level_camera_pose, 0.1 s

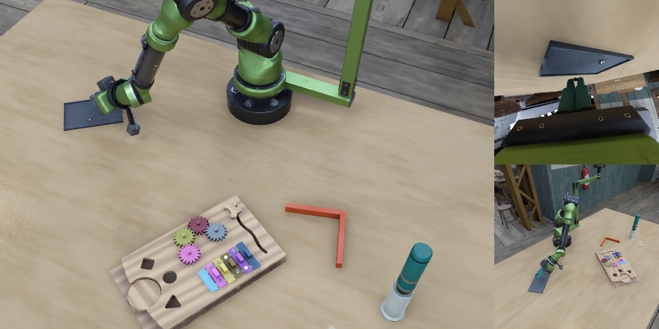R -380 953 989, -62 59 52, -66 -3 -75, 6. Camera 993, 0 78 63, 100 0 0
R405738497438559552434497425006

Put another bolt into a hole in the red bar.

R406733490434559546433480429000
